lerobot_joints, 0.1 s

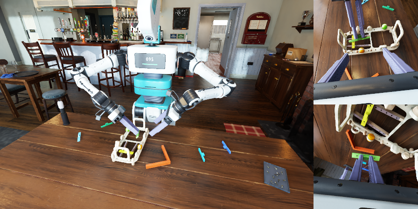R joints 73 39 -91 95 109 -45 113, 468 -5 144, 0 70 -71, -95 -22 -21, 17. L joints 55 51 -62 103 101 -65 130, 450 95 174, 0 -67 -74, -100 0 0, 104. Torso joints 398. Base. Camera 1105 233 644, -88 -17 -45, -19 98 1
{"right_j1.pos": 72.8, "right_j2.pos": 39.2, "right_j3.pos": -90.6, "right_j4.pos": 94.6, "right_j5.pos": 108.7, "right_j6.pos": -45.4, "right_j7.pos": 112.6, "right_grip.pos": 13, "left_j1.pos": 55.5, "left_j2.pos": 51.0, "left_j3.pos": -62.3, "left_j4.pos": 102.8, "left_j5.pos": 100.8, "left_j6.pos": -64.6, "left_j7.pos": 129.7, "left_grip.pos": 81, "t1.pos": 397.6, "forward.pos": 0.0, "left.pos": 0.0, "turn_left.pos": 0.0}

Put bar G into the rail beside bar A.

{"right_j1.pos": 69.7, "right_j2.pos": 39.4, "right_j3.pos": -87.4, "right_j4.pos": 93.5, "right_j5.pos": 106.7, "right_j6.pos": -46.7, "right_j7.pos": 88.8, "right_grip.pos": 0, "left_j1.pos": 60.1, "left_j2.pos": 52.5, "left_j3.pos": -65.9, "left_j4.pos": 104.2, "left_j5.pos": 93.3, "left_j6.pos": -72.5, "left_j7.pos": 134.8, "left_grip.pos": 84, "t1.pos": 397.7, "forward.pos": -0.2, "left.pos": 0.1, "turn_left.pos": 0.0}
